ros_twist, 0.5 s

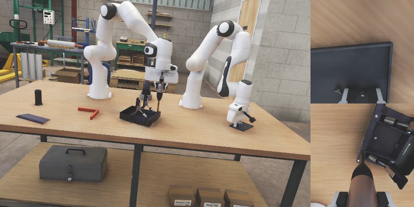R 425 94 212, 2 0 -100, -2 -100 0, 37. L 414 608 16, 0 0 -100, 63 -78 0, 14. Camera 1781 46 527, -95 2 -30, -1 99 10

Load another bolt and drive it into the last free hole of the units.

right_twist: {linear: {x: 0.000, y: 0.000, z: 0.000}, angular: {x: 0.00, y: 0.00, z: 0.00}}
right_gripper: {position: 0.027}
left_twist: {linear: {x: -0.003, y: -0.003, z: 0.000}, angular: {x: 0.00, y: 0.00, z: 0.00}}
left_gripper: {position: 0.011}
